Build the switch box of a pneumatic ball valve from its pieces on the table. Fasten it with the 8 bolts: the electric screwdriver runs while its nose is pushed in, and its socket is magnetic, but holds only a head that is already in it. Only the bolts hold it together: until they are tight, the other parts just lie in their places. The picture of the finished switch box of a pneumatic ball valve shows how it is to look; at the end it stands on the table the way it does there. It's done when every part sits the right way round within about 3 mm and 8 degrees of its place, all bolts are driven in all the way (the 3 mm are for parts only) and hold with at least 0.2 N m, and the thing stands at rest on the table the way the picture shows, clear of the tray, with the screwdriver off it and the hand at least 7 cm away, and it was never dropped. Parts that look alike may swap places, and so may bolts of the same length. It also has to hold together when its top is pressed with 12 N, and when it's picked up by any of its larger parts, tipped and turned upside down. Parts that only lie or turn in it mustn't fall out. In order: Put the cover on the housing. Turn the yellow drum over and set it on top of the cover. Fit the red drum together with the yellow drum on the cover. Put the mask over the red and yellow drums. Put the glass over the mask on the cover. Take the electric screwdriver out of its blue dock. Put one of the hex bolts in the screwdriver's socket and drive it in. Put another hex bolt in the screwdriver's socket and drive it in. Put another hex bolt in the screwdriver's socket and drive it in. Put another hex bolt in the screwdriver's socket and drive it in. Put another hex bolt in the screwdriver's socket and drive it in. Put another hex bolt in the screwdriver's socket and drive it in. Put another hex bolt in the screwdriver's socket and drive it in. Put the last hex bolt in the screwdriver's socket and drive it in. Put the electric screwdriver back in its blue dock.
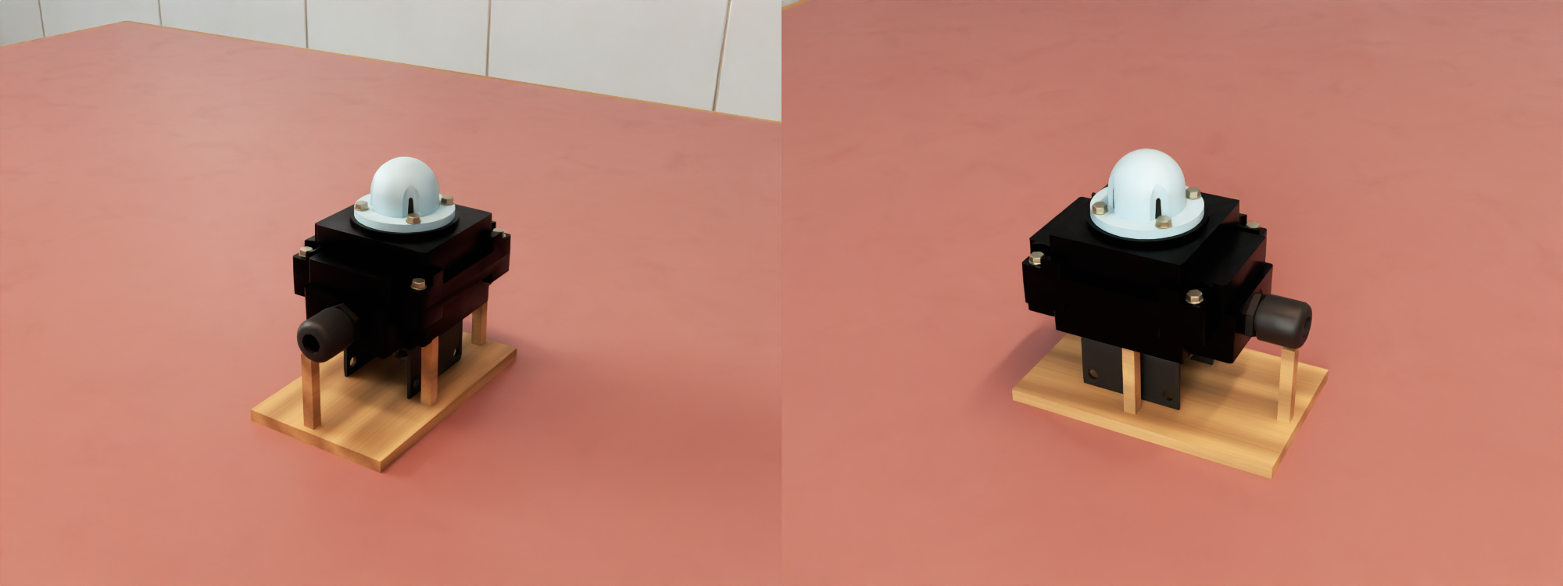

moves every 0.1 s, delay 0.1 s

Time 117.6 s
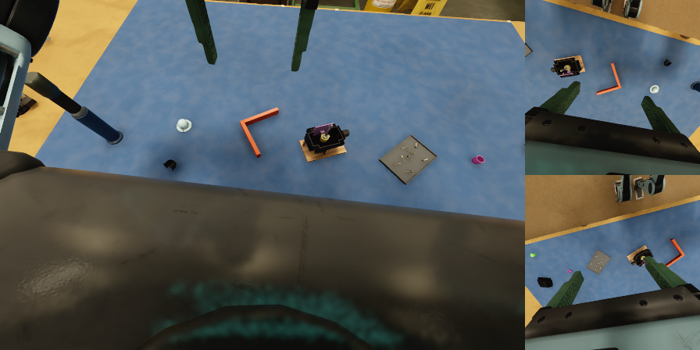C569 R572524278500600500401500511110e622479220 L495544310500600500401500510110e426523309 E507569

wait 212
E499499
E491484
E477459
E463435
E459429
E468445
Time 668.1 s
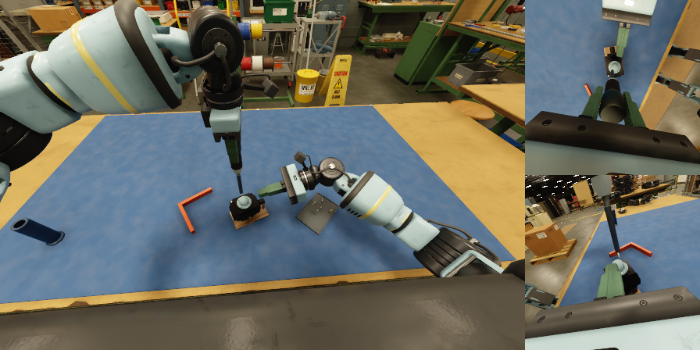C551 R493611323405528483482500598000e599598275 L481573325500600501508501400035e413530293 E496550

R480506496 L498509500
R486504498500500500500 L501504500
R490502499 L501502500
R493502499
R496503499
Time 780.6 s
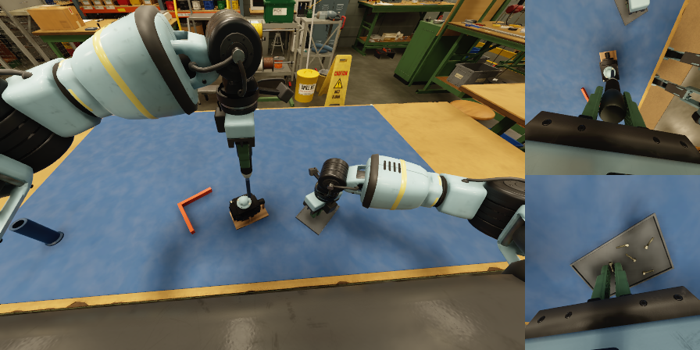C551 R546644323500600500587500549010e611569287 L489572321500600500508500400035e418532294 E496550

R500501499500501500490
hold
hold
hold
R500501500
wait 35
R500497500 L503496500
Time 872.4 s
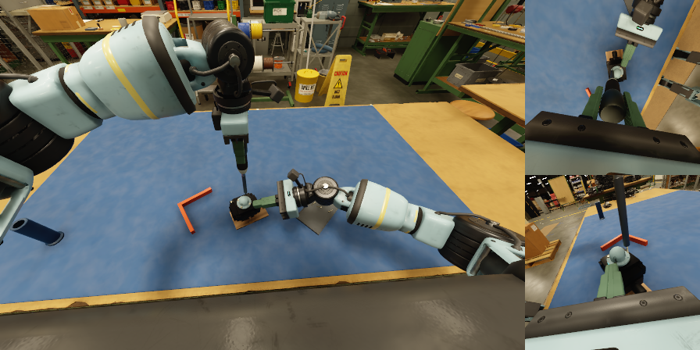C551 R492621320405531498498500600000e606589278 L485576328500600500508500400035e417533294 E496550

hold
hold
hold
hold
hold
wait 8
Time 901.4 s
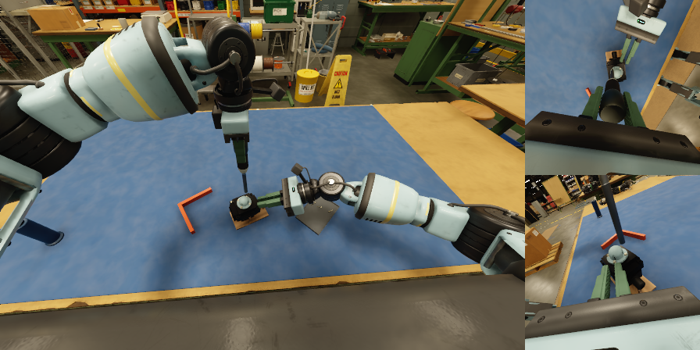C550 R496618320407537498503514599010e611580280 L486574327500600500508500400035e418534294 E496550

R522502505473514486500
R521504504473516486500
R521507502474517486500 L499503500
R521505504475519486500
R521505504476520486500
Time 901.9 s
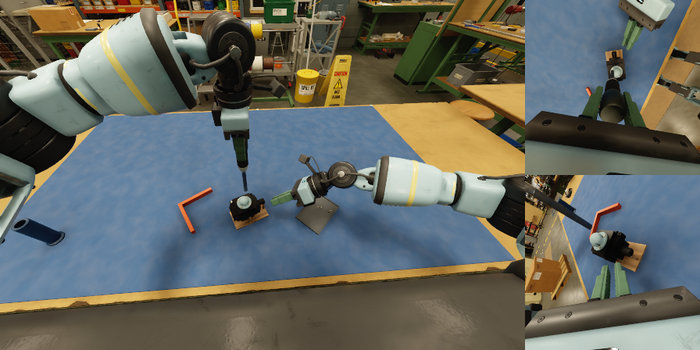C551 R508621323419559498537554575010e615563286 L486573328500600500508500400035e418533294 E496550

R520505503477521486500
R520505504478522486500
R520505504479523486500
R520506504480524486500
R520506503482525486500
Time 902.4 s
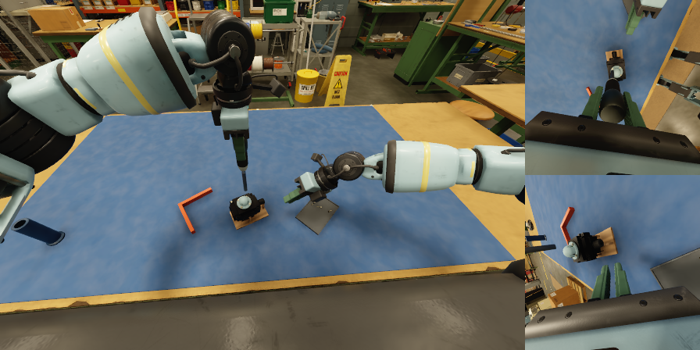C551 R520623325436577498574562526010e614548289 L486573328500600500508500400035e418533294 E496550

R520505503483526486500
R520505504485526486500
R521506504486527486500e493487505
R521506504487529486500e497495503
R520506503489529486500e497499502 Le499499500
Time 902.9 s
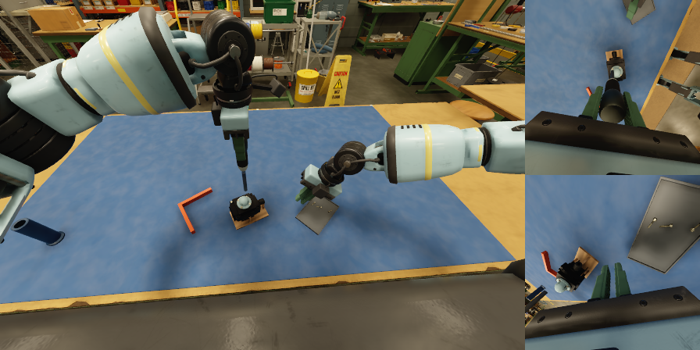C550 R531626327458591499586540469010e611537292 L486573328500600500508500400035e418532294 E496550

R519505504491529487500
R520506504492530487500e495499503
R521508503493531486500
R521507504495531486500e495502503
R519507504497529487500e496507503
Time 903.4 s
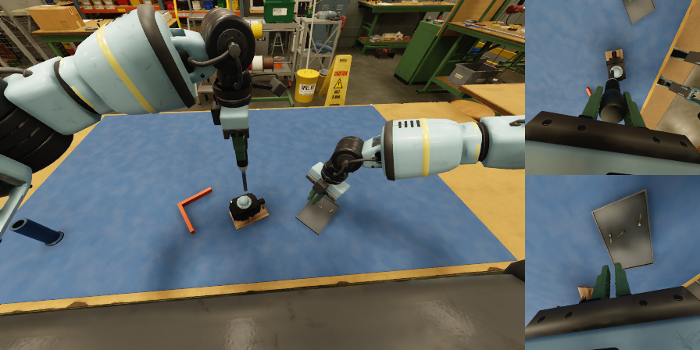C551 R542629329482598500561511421010e608536293 L486573327500600500508500400035e418532294 E496550

R516510502498526489500
R513512501499520492500
R507511502500510496500
R502510500499503498500
R500505500
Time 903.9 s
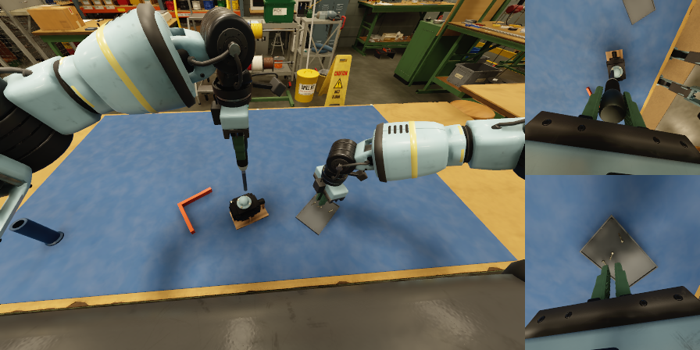C551 R550634330499600500526500403010e606539295 L486572328500600500508500400035e418532294 E496550

hold
hold
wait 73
R500500500500500500490
R499503499
R498507498
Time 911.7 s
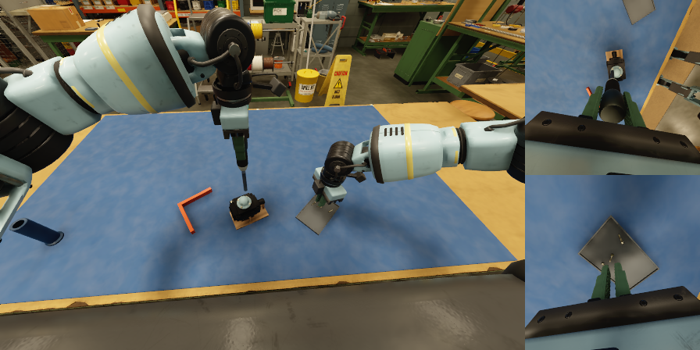C551 R550635330500600499525499403003e605540295 L486573328500600500508500400035e418532294 E496550

R498511498
R499514498
R499513499
R500510500
R500506500e502509498
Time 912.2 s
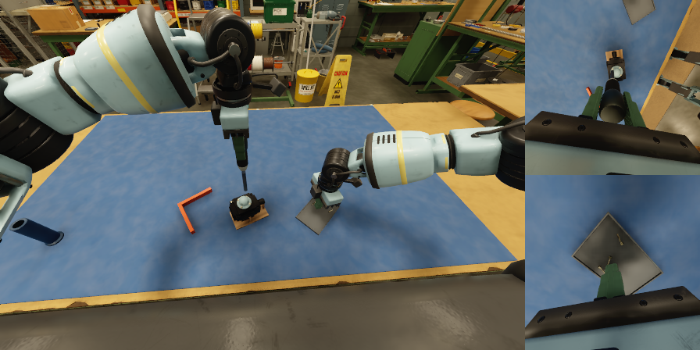C551 R549641329500600499525499403000e604543296 L486573328500600500508500400035e418532294 E496550

R500504500
R501502500
R502501500
R505500501
R507500502
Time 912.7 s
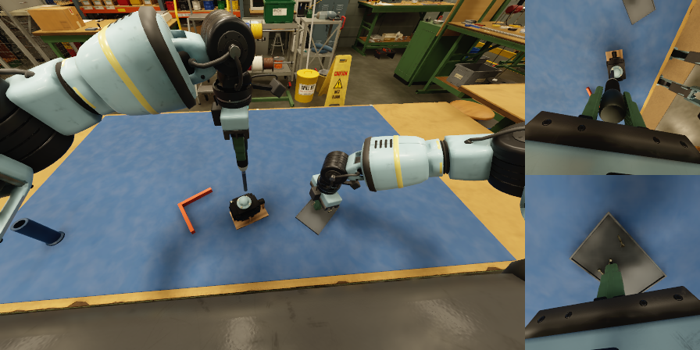C551 R549644330500600499525499403000e604546296 L486573328500600500508500400035e418532294 E496550

R508500502
R507501502
R505501501
R503500501
R502498500
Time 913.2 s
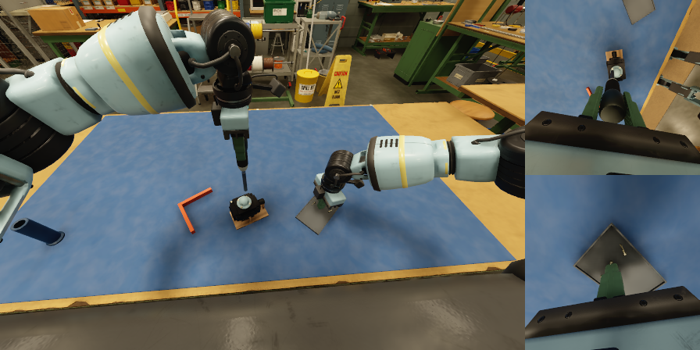C551 R553644331500600500525500403000e606546295 L486573328500600500508500400035e418532294 E496550

R501494500500501500514
R499489500501505500510
R497485501501509500500
R496485502500514500500
R495489503499518500500
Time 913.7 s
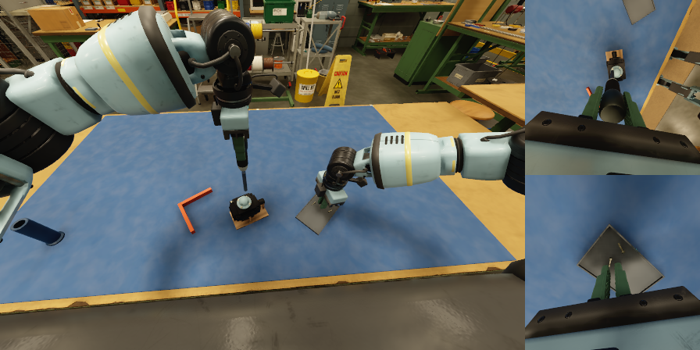C551 R553639331500600500519500402010e607544294 L486573328500600500508500400035e417532294 E496550

R495494502500516500500
R497497502500510500500
R499498501500505500500
hold
hold
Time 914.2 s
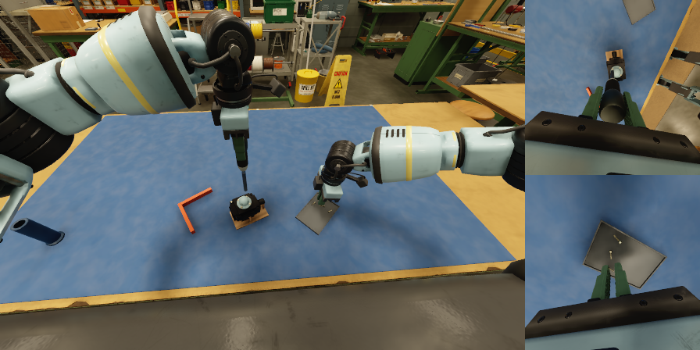C551 R551636332500600500495500400010e607543294 L486573328500600500508500400035e418532294 E496550

hold
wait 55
R500501500500501500500
R501503500500503500500
R503507500500507500500
R506512500500511500500
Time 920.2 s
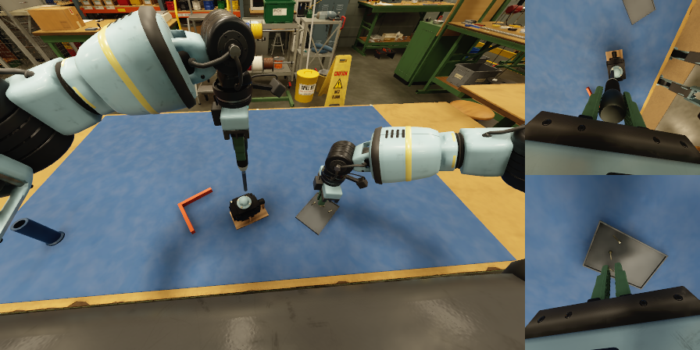C551 R551637332500600500492500400010e607544294 L486573328500600500508500400035e418532294 E496550

R505514500500510500500
R503514500500506500500
R501512500500503500500
R500509500
R500505500
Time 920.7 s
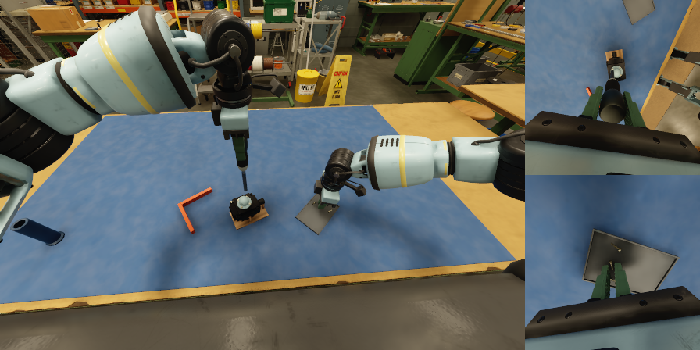C551 R553644332500600500479500402010e606548294 L486573328500600500508500400035e418532294 E496550

R500503500
R500502500
hold
R500501500500500500490
hold
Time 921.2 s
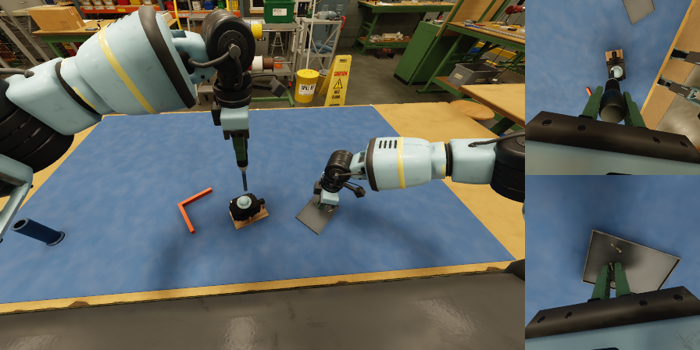C551 R553645332500600500479500402008e606548295 L486573328500600500508500400035e418532294 E496550

hold
hold
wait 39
R500498500 L502497500
R500493499 L504494499
R498486499500496502500 L511491498
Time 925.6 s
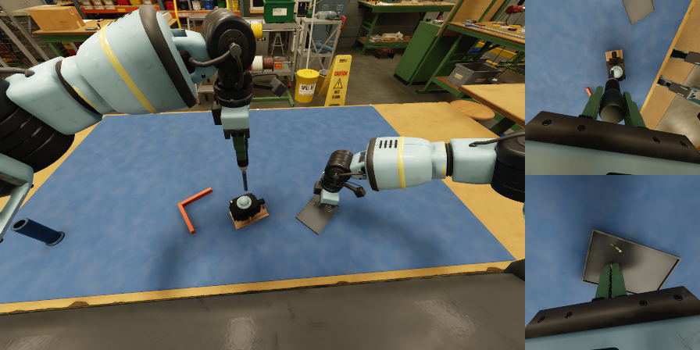C551 R553644332500600500479500402002e606548294 L486572328500600500508500400035e418532294 E496550

R495482499499489505500 L519489497
R493484500499481508500 L529487496
R490489499500474511500e508497495 L536487494
R488492498501471512500 L536491494
R487492498502470513500 L530496496
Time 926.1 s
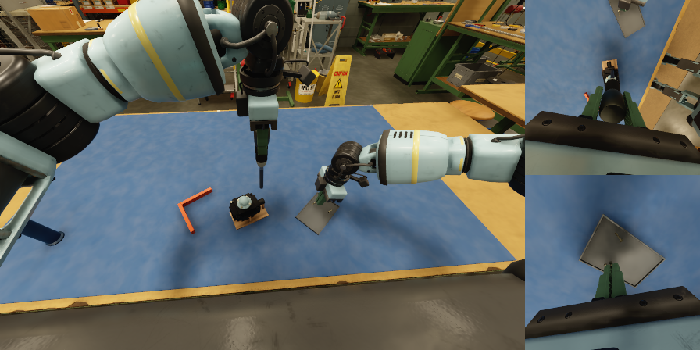C551 R549637332487599497512499401002e610545292 L500566325500600500508500400035e429528295 E496550

R487493498504470514500 L519502498500500499500
R488493498505470514500 L508507499
R487493498507470514500 L501507500
R487493498508471515500
R488493498509471515500
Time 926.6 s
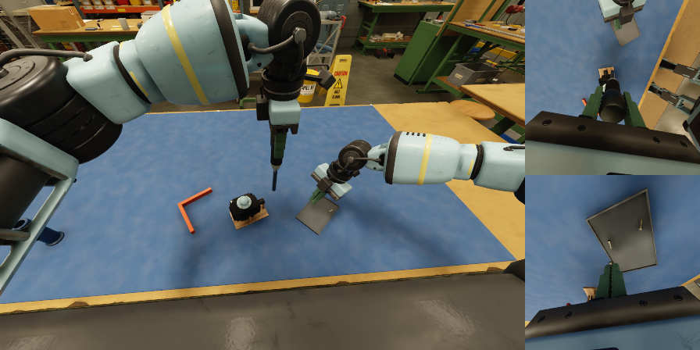C551 R542632330465593492562517423002e614549289 L507568325501600500508500400035e437528296 E496550

R488493498511472515500
R487494498512473516500
R488493498513473516500
R488493498515474516500
R487493498516475516500
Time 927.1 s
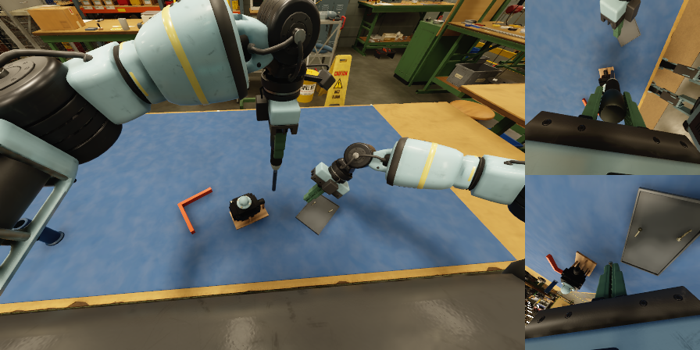C551 R535628330444582487581551469002e617557285 L507568325501600500508500400035e437529296 E496550

R487493498517476516500
R488492498518477517500
R488493498518479517500
R488493497519479517500
R487493497521480518500e498515496
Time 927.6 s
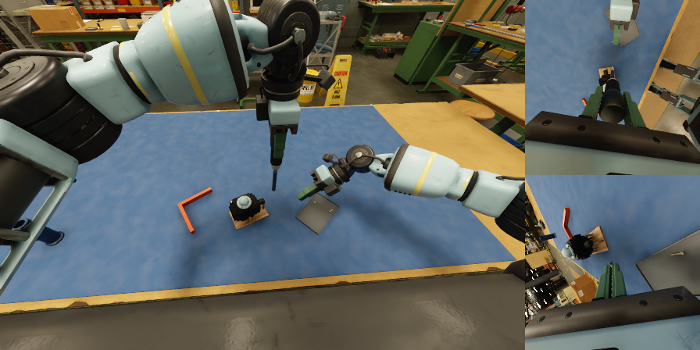C551 R529625328427566484562575523002e618565282 L507568325501600500508500400035e437528296 E496550

R487493498522481518500
R488493498523483518500
R489493498523484518500
R488493498524485518500
R487493499525487518500
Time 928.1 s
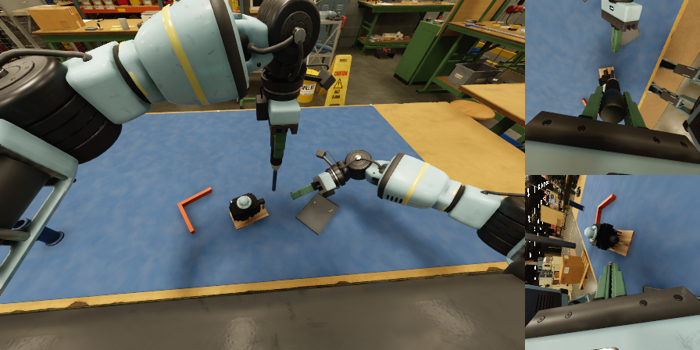C551 R522621327413546480521569569002e616574279 L507568325501600500508500400035e437528296 E496550

R488493498526488518500
R487492498526489519500
R487493498526491519500
R486493497527492519500
R486494497524494517500
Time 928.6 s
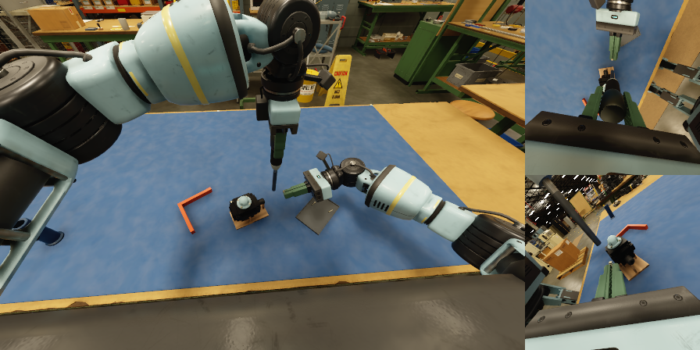C551 R515617326405524479486529595002e611586276 L507568325501600500508500400035e437528296 E496550

R485495497520496514500
R485497497514498509500
R486498497506499504500
R490499498
R495500499500500500500
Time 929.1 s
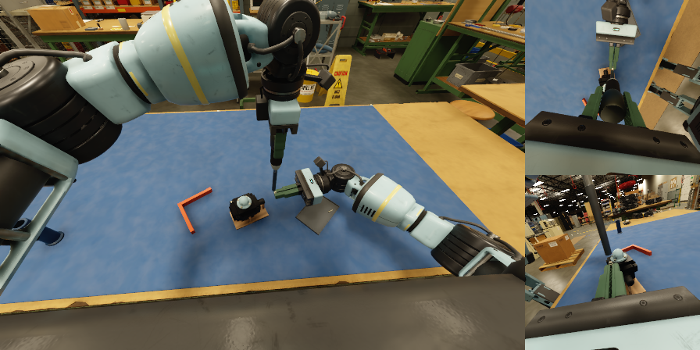C551 R508614325403511478478500598002e605593275 L507568325501600500508500400035e437528296 E496550

R499500499
hold
hold
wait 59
L500501499
L500503499
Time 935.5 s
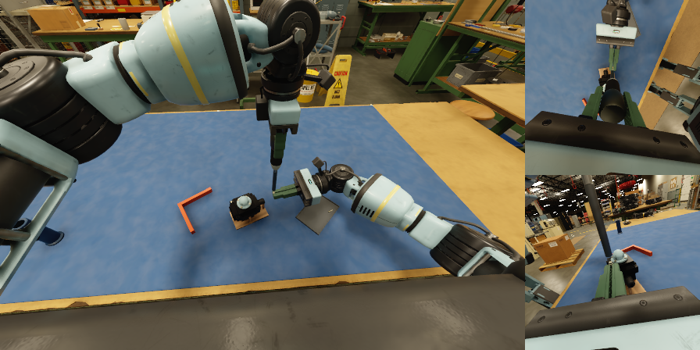C551 R507614324403511478478500598002e604594275 L507568325501600500508500400035e437528296 E496550

L500505500
L500505500
L499504500
L499503500
L500502500
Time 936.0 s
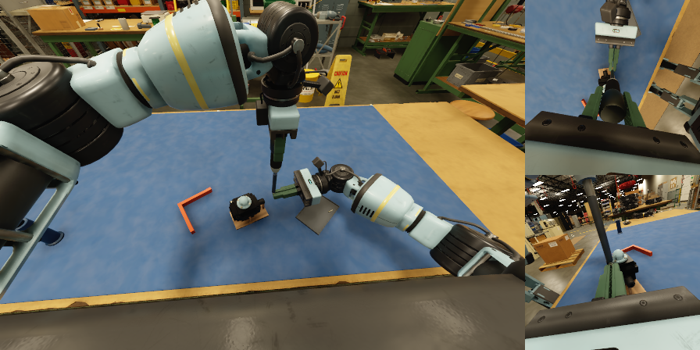C551 R507614324403511478478500598002e604594275 L507571325501600500508500400035e436530296 E496550

L501501500
L501501500
hold
hold
L499501500
hold
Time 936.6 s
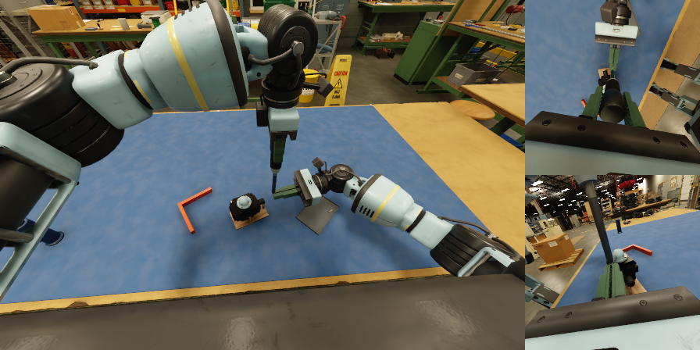C551 R507615324403512478478500598002e605594275 L507571325501600500508500400035e436530296 E496550

L499501499
hold
L501500499
L501501500
L501502500
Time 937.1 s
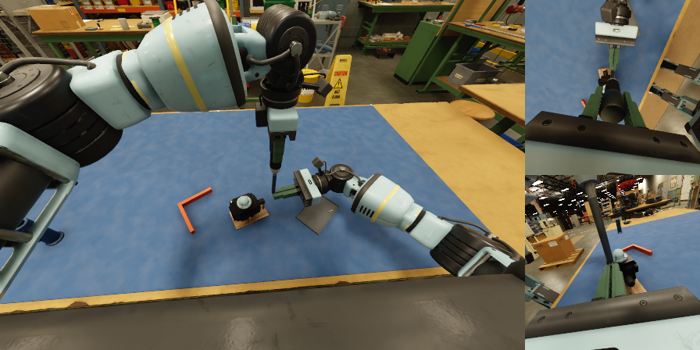C551 R507615324403512478478500598002e605594275 L507571324501600500508500400035e436530296 E496550

L500505500
L500507500
L500507500
L500507500
L500506500
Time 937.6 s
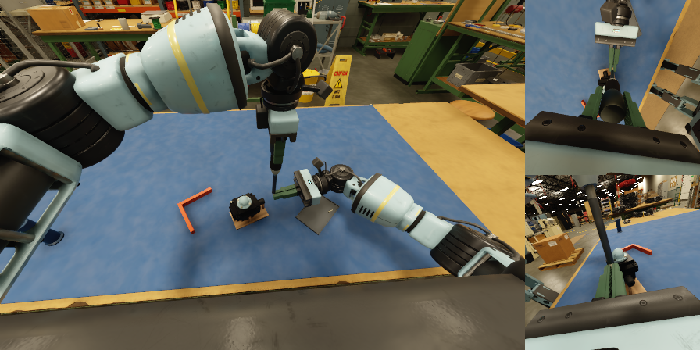C551 R507615324403512479478500598002e605594275 L507573325501600500508500400034e436531296 E496550

L501503500
hold
hold
L500501500
L500498500
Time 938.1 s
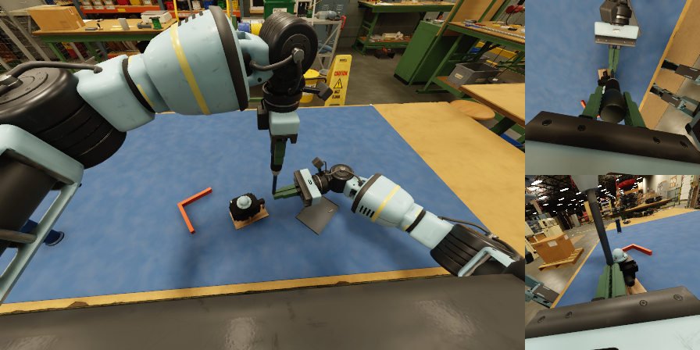C551 R507615324403512479479500598002e605594275 L508573325500600500508500400035e437531296 E496550

L500498500
hold
L501501500
hold
hold
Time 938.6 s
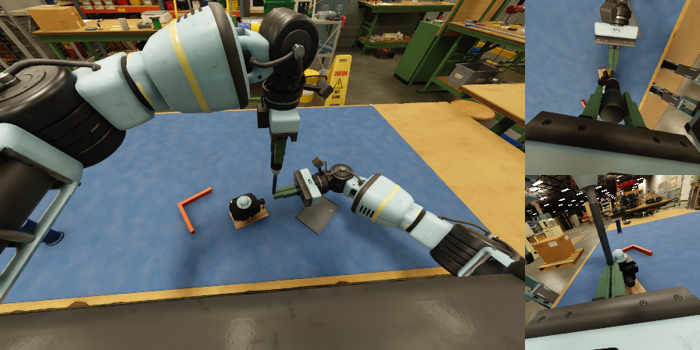C551 R507615324403512478478500598001e605594275 L508572325501600500508500400035e437531296 E496550

R500499500
hold
hold
hold
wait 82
R500500500500500500514
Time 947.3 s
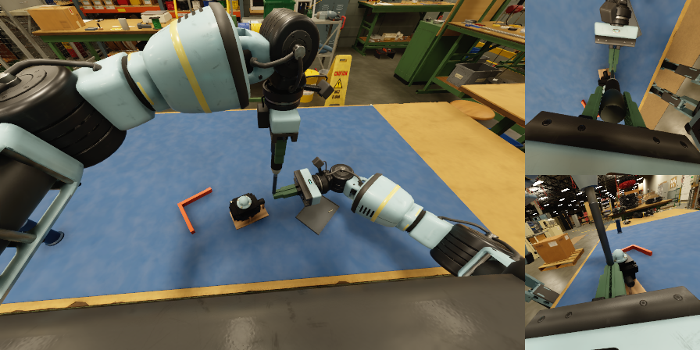C551 R507615324403512478478500598001e605594275 L508572325500600500508500400035e437531296 E496550

R500500500500500500511
hold
hold
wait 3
L499498500
L498497500
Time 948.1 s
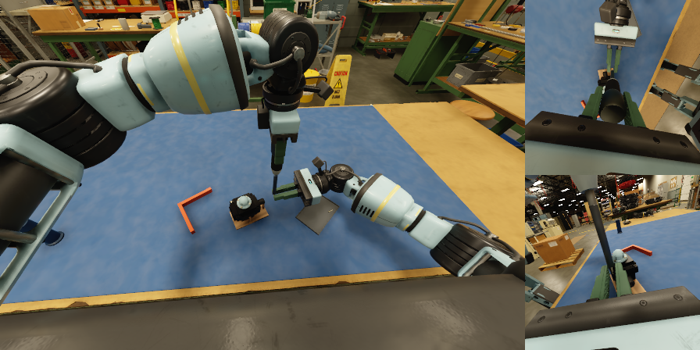C551 R507615324403512478478500598012e605594275 L508573325501600500508500400035e437531296 E496550

L497496499
R500500500500500500488 L495496498
R501498501e502495503 L487499495
R503495502501498499500 L477504491
R495491505502494495500 L473512490
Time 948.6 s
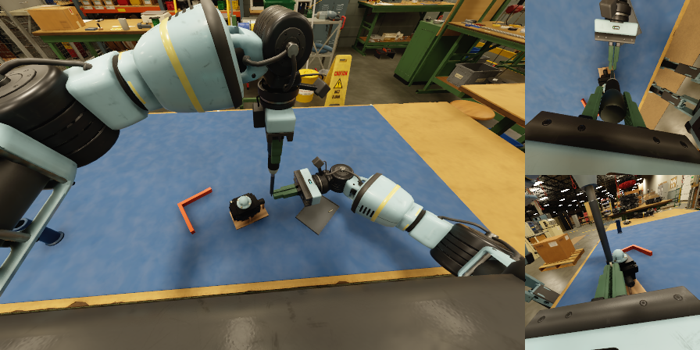C551 R507614325403512478478500598000e605593275 L505572324501600500508500400035e433531296 E496550

R482488506503489491500 L477518491
R468488505504487489500 L486517494
R459494501504487489500 L495512497
R461500495502491492500 L499507499
R470504491501496496500 L500504500
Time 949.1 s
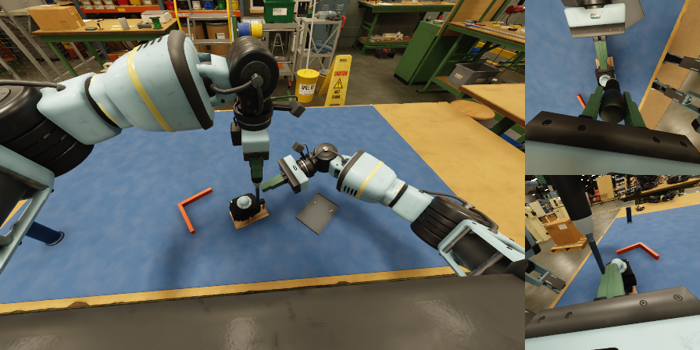C551 R495610327412527462460499592000e593585288 L495580320501600500508500400035e422535295 E496550

R479507491
R485505492
R490503495
R494502497
R497503499
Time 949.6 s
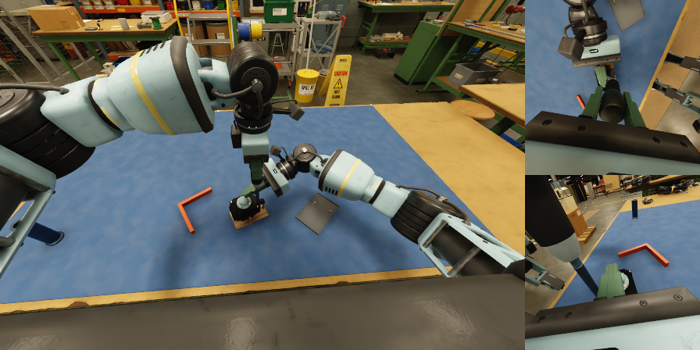C551 R484612323414531459457500590000e585586291 L495581320501600500508500400035e422536295 E496550

R499504500
R500505500
R500505499
R499505500
R499506500
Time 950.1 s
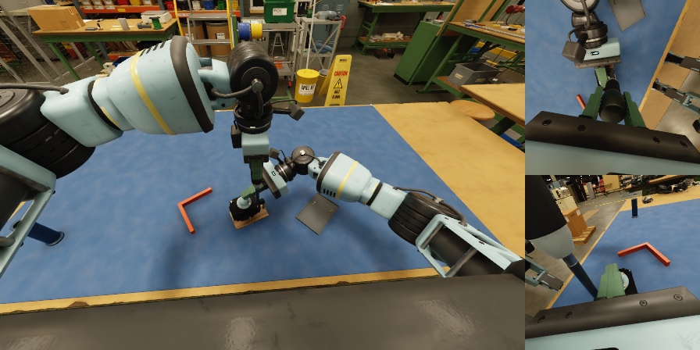C551 R483614322414531459457500590000e584587291 L495581320501600500508500400035e422536295 E496550

hold
R501506500
hold
hold
hold
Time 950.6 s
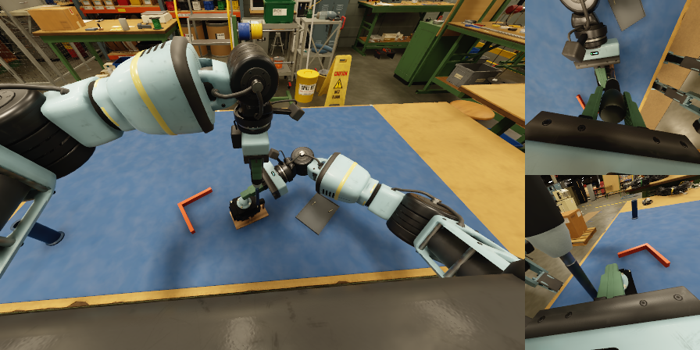C550 R483614323414530459457500590000e584588291 L495581320501600500508500400035e422536296 E496550

hold
hold
hold
hold
hold
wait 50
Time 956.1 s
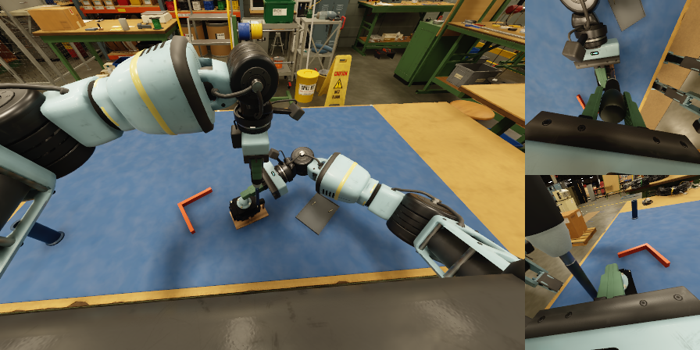C550 R483614323414529459457500590000e584588291 L495581320501600500508500400035e422536296 E496550

hold
hold
hold
hold
hold
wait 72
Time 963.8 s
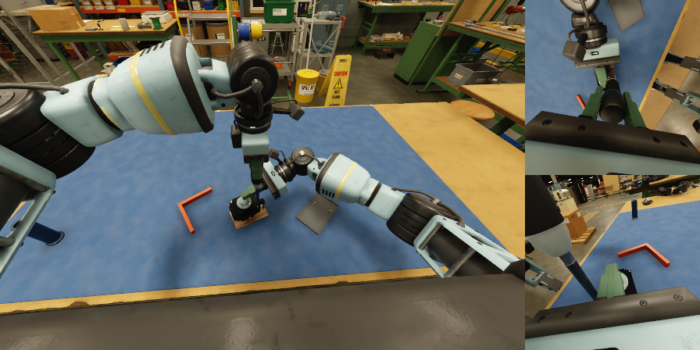C550 R483614323414529459457500590000e584588291 L495581320501600500508500400035e422536296 E496550

hold
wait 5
L500500500
L500501500
hold
L500501501
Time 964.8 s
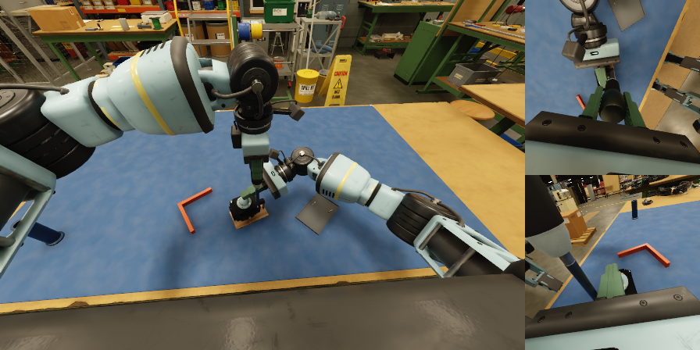C550 R483614323414529459457500590000e584588291 L495581320501600500508500400035e422536296 E496550

L500501501
L500501500
L501501500
L500501501
L500501501
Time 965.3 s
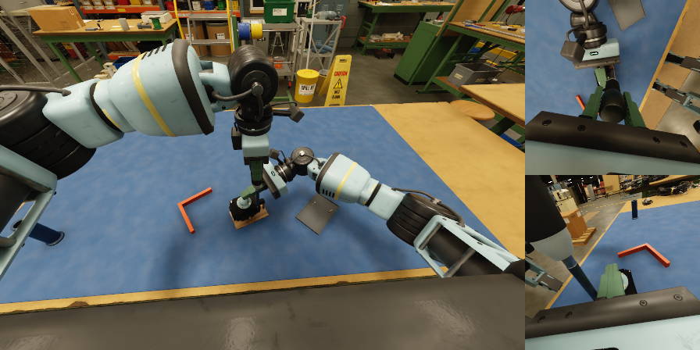C550 R483614323414529459457500590000e584588291 L495582320501600500508500400035e422537296 E496550

hold
L500501500
L500501500
L500501501
L500501501
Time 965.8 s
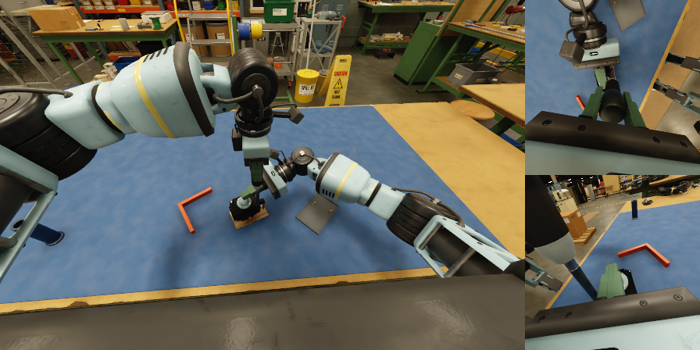C550 R483614323414529459457500590000e584588291 L495583320501600500508500400035e422537296 E496550

hold
L500501500
L500501500
L500501500
L500501501
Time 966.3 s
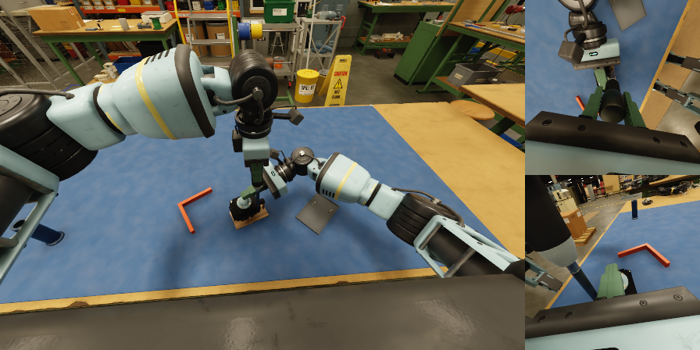C550 R483614323414529459457500590000e584588291 L495584320501600500508500400035e422538296 E496550

L500501501
L500501501
L500501500
L500501500
hold
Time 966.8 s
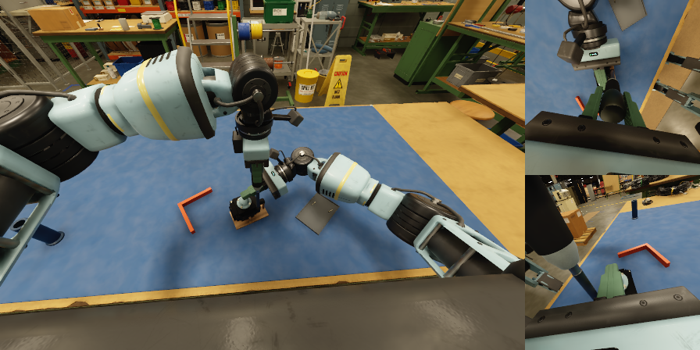C550 R483614323414529459457500590000e584588291 L495584320501600500508500400035e422538296 E496550

L500500501
hold
hold
Le501512501
hold
